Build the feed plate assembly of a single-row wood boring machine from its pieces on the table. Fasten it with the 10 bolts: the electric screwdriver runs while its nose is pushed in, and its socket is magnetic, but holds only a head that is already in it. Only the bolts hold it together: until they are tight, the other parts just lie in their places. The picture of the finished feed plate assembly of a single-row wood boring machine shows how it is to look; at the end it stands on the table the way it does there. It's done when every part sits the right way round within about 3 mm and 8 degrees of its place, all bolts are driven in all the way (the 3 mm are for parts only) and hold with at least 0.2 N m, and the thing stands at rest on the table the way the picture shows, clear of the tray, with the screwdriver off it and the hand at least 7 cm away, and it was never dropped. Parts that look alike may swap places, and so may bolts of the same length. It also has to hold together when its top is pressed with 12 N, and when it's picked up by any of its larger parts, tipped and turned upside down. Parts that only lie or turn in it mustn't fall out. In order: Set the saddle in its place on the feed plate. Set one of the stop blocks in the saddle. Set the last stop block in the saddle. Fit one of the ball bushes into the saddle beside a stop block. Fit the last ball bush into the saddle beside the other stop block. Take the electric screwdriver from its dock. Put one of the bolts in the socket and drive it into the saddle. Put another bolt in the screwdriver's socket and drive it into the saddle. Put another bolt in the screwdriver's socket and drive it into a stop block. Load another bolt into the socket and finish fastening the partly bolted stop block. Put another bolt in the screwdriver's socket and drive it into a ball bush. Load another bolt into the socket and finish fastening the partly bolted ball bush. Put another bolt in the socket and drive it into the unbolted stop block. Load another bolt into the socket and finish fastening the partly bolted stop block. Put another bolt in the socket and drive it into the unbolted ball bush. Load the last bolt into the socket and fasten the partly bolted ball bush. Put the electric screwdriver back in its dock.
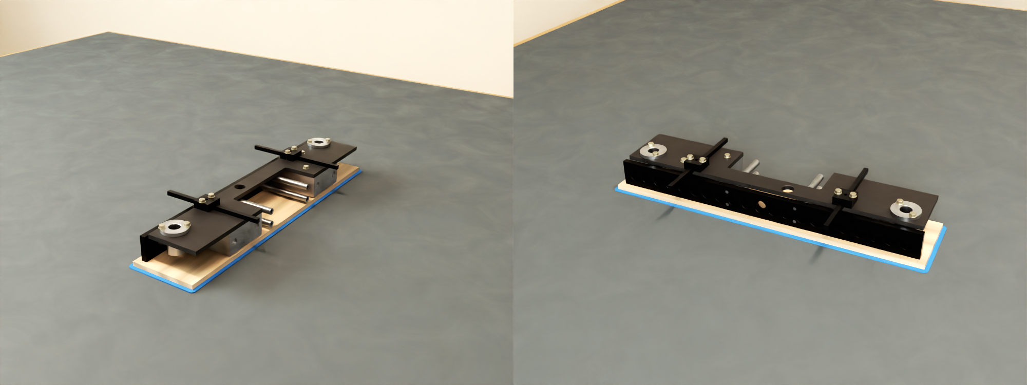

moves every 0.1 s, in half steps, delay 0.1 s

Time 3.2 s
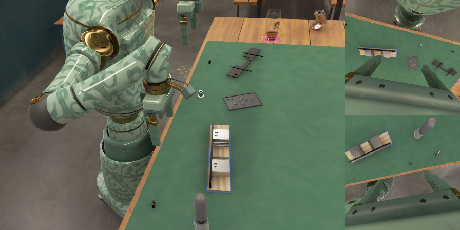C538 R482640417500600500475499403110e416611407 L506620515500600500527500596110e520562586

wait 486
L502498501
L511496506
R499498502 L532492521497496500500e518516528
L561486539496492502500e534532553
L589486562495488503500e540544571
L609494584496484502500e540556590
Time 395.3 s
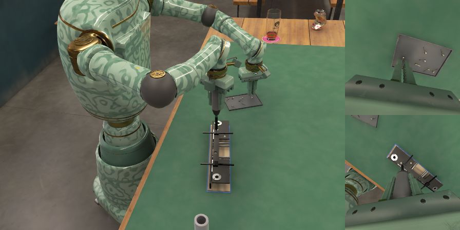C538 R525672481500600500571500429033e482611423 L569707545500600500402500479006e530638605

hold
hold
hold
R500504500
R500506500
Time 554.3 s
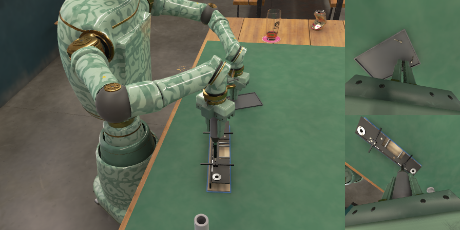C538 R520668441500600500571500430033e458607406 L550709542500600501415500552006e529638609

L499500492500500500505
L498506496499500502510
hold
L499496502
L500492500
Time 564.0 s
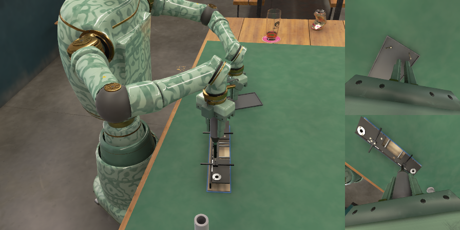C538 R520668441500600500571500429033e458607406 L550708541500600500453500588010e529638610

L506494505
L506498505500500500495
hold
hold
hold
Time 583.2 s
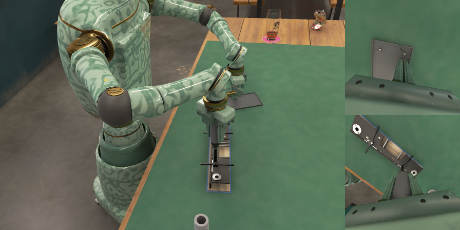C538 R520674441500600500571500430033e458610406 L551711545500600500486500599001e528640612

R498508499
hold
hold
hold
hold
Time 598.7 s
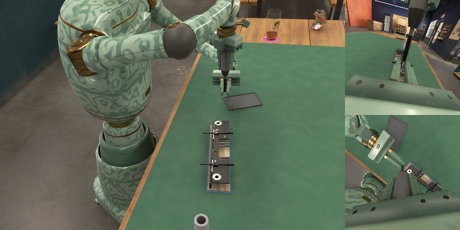C538 R536650510500600500571500429033e496592451 L536680510483507402401499517011e503668623

R500486500 L499498502
R498478496 L499500504
R494474482 L498498509
R488474464 L500496513
R484486443 L502494523501500498500
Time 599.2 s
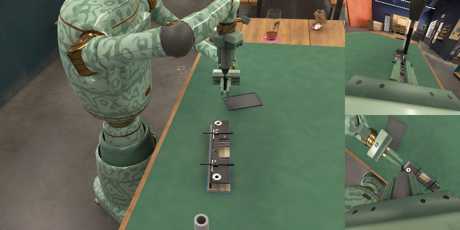C538 R535646506500600500571500429033e494589447 L536680512483507402401499517011e502668624

R481502425 L506496531505502491500
R477514417 L509502530512504476500
R477518411 L508508525523508459503
R478520410 L510516516533514444500
R481522410 L512522510539520434495
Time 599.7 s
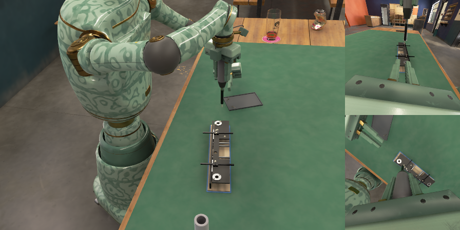C538 R530649483501600500571500430033e484593428 L538682519482528406406525525014e507660630

R479524408 L514526509541526430500
R478522410 L514524509542532433500
R478520413 L515522510543540437500
R480522411 L514522511544544440500
R480520411 L514522511544548446500
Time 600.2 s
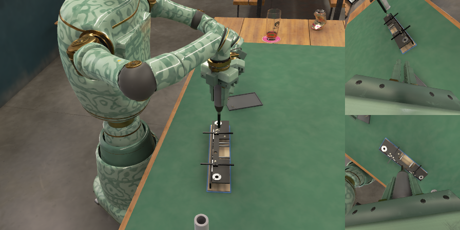C538 R524656458500600500571500430033e468600413 L543689522487571431450555567009e519648625

R480520414 L515522513546554450500
R480522420 L514520514548558457503
R483526432 L514518514549560462503
R489530457 L514516514548564470495
R494530479 L511518514547562477500
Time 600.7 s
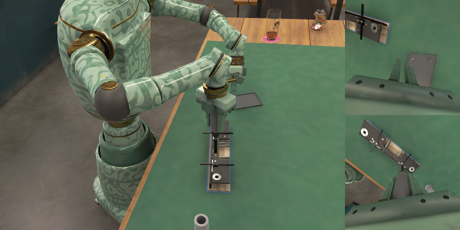C538 R520664439500600500571500430033e456607405 L547695525495597475517525595005e529639608

R498522493 L510524513540552483500
R498512499 L508530509529538490500
R499504502 L503538505518522494500
L500540503
L497532500503502500500
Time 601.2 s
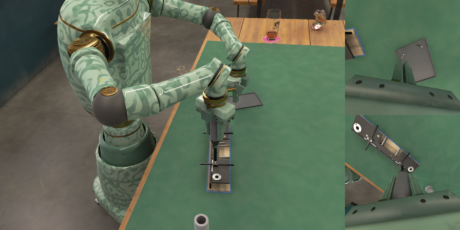C538 R520668438500600500571500430033e456609405 L550704527500600499547500588005e530639597

L497520500
L498508499
hold
hold
hold
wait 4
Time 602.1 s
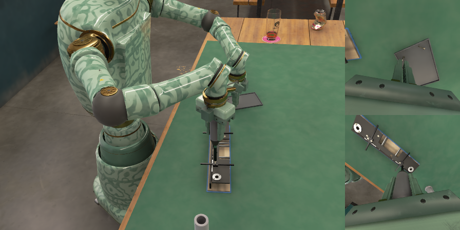C538 R520668438500600500571500429033e456608405 L549707527500600500547500588005e530641596

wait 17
L496500502500504500500
L495500503499512502500
L493500505497518500500
L491502505498520499500
L491504505500516500500
L495504503
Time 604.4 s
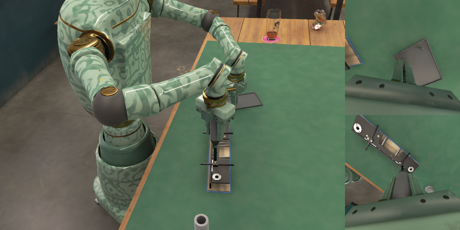C538 R520668438500600500571500429033e456608405 L548707528500600499558501581005e529642598

L499504502500502500500
L500504500
L498504499
hold
L499502502
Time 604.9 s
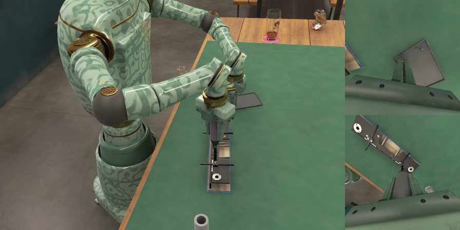C538 R520668438500600500571500429033e456608405 L547709528500600499560501580005e529643598

L499502502
L499504502
hold
L499498502
hold
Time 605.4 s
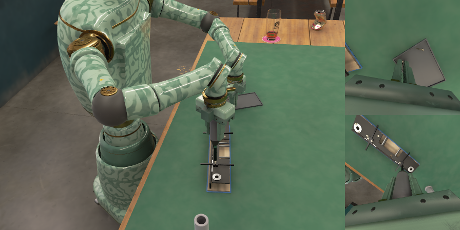C538 R520668438500600500571500429033e456608405 L547709528500600499560501580006e529643598

hold
hold
hold
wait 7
L500500500
hold
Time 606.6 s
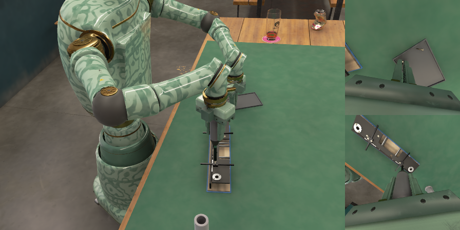C538 R520668438500600500571500429033e456608405 L547709528500600499560501580005e529643598

L499500502
L499500504
L499500507
L498502509
L500502510
L500502510
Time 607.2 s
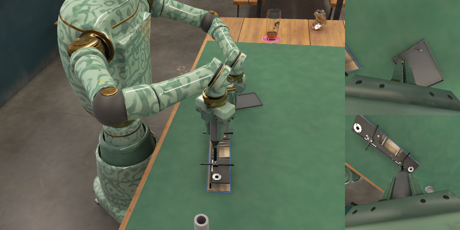C538 R520668438500600500571500429033e456608405 L547709530500600499560501580006e529643600

L500500510
L498500512
L500502513
L500502510
L501500506500500500504
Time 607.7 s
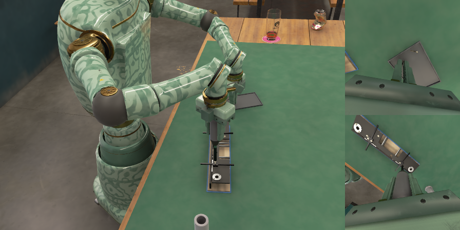C538 R520668438500600500571500429033e456608405 L548709532500600499560501580006e529643602

hold
L499500502
hold
hold
L500494500
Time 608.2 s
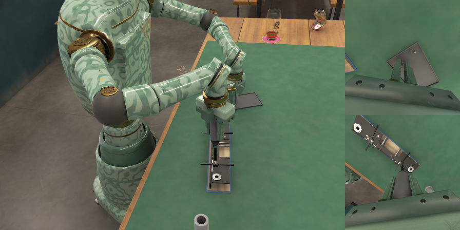C538 R520668438500600500571500429033e456608405 L548709533500600499560501580010e529643602

L500490500500500500503
L501488498
L503488497500500500496
L507490495
L507494495
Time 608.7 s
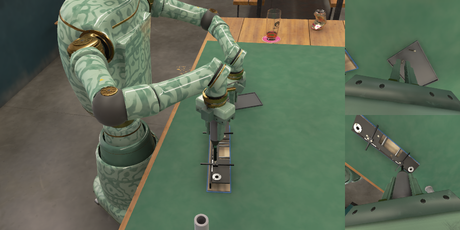C538 R520668438500600500571500429033e456608405 L548707532500600499560501580007e529641602

hold
hold
hold
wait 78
R499500502
R499504502
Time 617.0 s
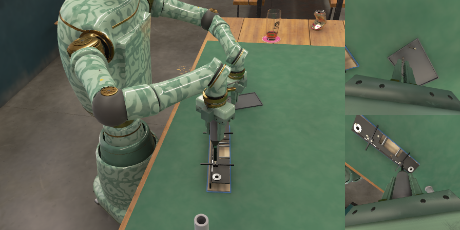C538 R520668438500600500571500429033e456609405 L549707532500600499560501580007e529641601

R497504500
R498504499
R501502498
R503500500
R500498503
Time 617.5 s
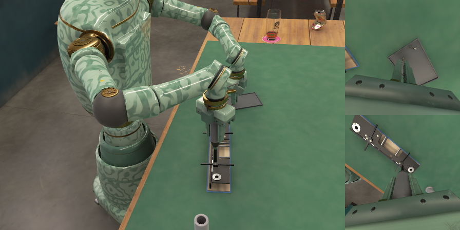C538 R520670438500600500571500429033e456609405 L549707532500600499560501580007e529641601

R499498504
R496496505
R493498502
R494498498
R497498495
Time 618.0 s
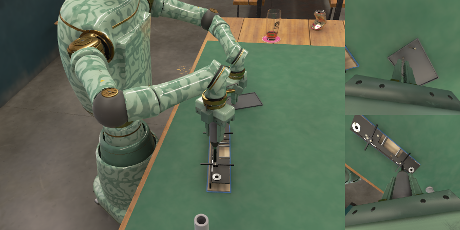C538 R519670438500600500571499430033e455609405 L549707532500600499560501580007e529641601

R499496494
R503498497
R504498501
R505498504
R499496504
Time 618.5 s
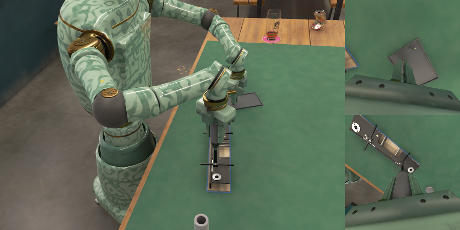C538 R520670438500600500571500430033e456610405 L549707532500600499560501580007e529641601

R493496502
hold
hold
R499500502
R499502502
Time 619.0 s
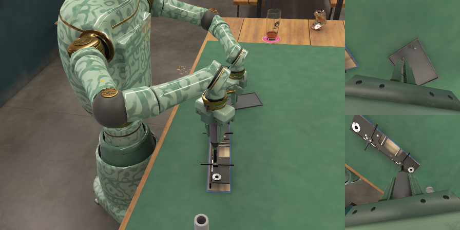C538 R520670438500600500571500429033e455610405 L549707532500600499560501580007e529641601

R499502502
R499502502
R499504502
R497504500
R497504500
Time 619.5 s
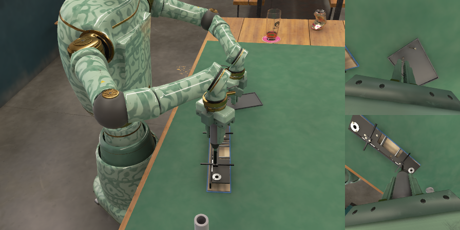C538 R520672438500600500571500429033e456610405 L549707532500600499560501580007e529641601

R499504502
R500506500
R500508500
R500498500
hold
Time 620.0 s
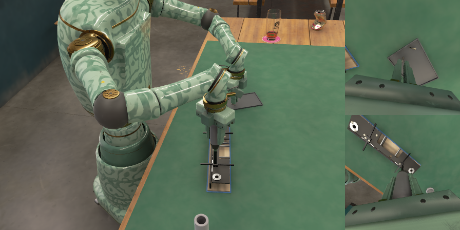C538 R520672438500600500571500429033e456611405 L549707532500600499560501580007e529641601

hold
hold
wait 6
R497504500
hold
R499504502
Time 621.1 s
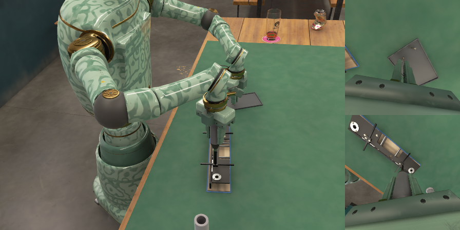C538 R520672438500600500571499429033e456611405 L549707532500600499560501580007e529641601

hold
hold
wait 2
R497506500
hold
R500506500
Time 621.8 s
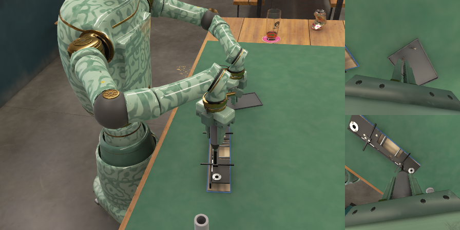C538 R520672438501600500571499429033e456611405 L549707532500600499560501580007e529641601

R500506500
L501504498500504500500
R497506500 L500508497500508500500
L500508497
R499508502 L500508500
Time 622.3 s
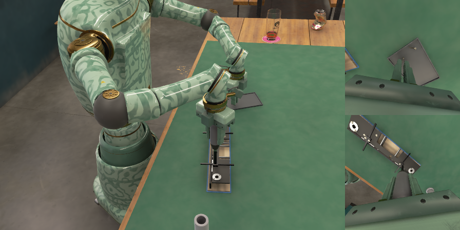C538 R520672438501600500571499429033e456611405 L549708532500600499563501578007e529642601

L500510500
L500508500
R498506499 L500506500
L499504502
L499504502
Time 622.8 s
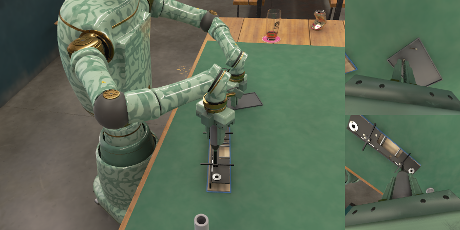C538 R520673438500600500571500430033e456611405 L549710531500600499563501578007e529643600

R499508502 L500504500
L500504500
L500500500
hold
hold
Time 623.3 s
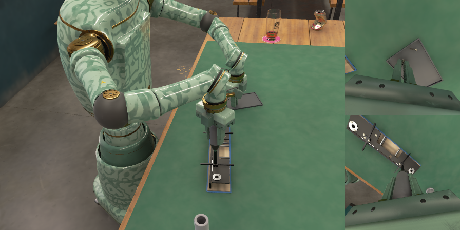C538 R520673438500600499571499429033e456611405 L549711532500600499563501578007e529643600

hold
hold
hold
hold
R498508499
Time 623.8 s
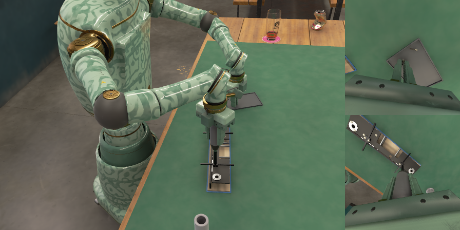C538 R520673438500600499571499429033e456611405 L549711532500600499563501578007e529643600

L500500500500500500493
hold
R499506502
R499508502
hold
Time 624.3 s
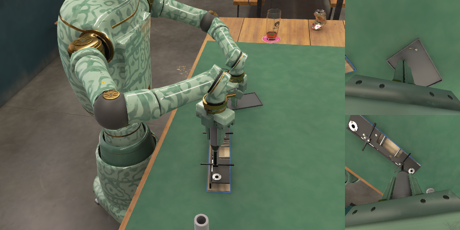C538 R520673438500600500571499430033e456611405 L549711532500600499563501578001e529643600

hold
hold
hold
hold
R498508499
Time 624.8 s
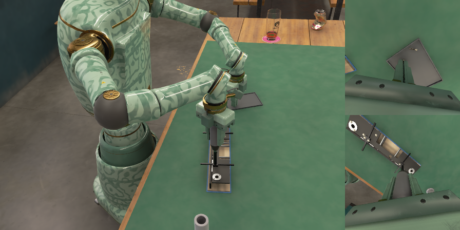C538 R520673438500600500571499430033e456611405 L549711532500600499563501578001e529643600

hold
hold
R499508502
hold
hold
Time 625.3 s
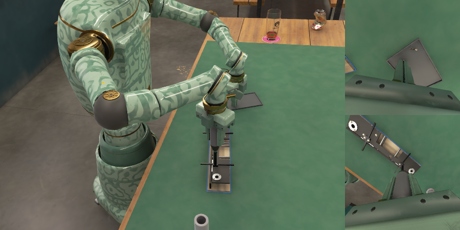C538 R520674438500600500571499430033e456611405 L549711532500600499563501578001e529643600

hold
hold
hold
hold
hold
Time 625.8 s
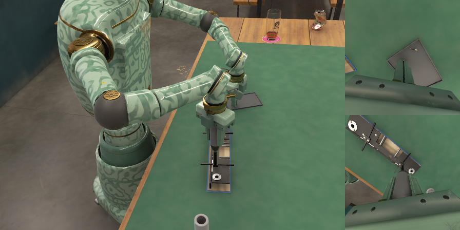C538 R520674438500600499571499429033e456611405 L549711532500600499563501578001e529643600

hold
hold
R497508500
hold
hold
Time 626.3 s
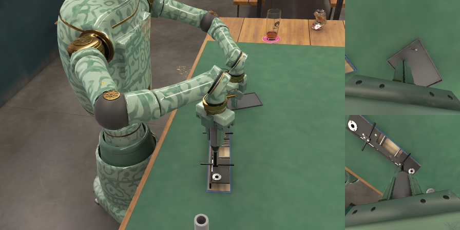C538 R520674438501600500571499430033e456612405 L549711532500600499563501578001e529643600

R500508500
hold
hold
hold
hold
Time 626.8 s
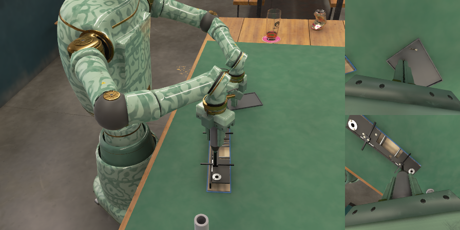C538 R520674438500600500571500430033e456612405 L549711532500600499563501578001e529643600

hold
hold
Re498516499
hold
hold
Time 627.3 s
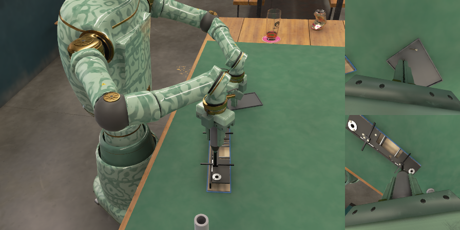C538 R520674438500600500571500430033e456613405 L549711532500600499563501578001e529643601

hold
hold
R499508502
hold
hold
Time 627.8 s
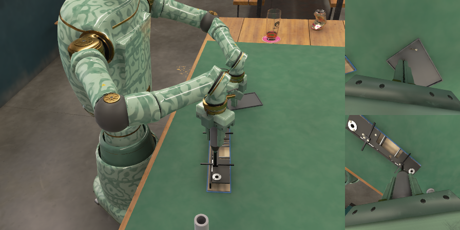C538 R520674438500600499571499430033e456613405 L549711532500600499563501578001e529643601

hold
hold
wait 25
R498502499 L500492500
R500492500 L500482500
R500476503 L498468499497496500500
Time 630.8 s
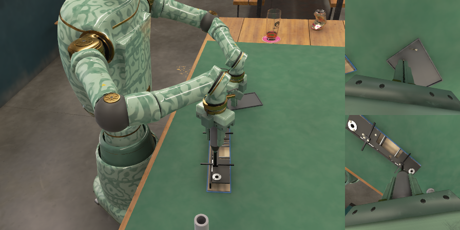C538 R520673438500600500571500430033e456613405 L549709532500600499563501578001e529642601

R501462508 L497458495493490502500
R504450527 L490460490481474508500
R506454546 L487470484470458512500
R514458568 L486476479463446517500
R520460583 L485478475460440524500
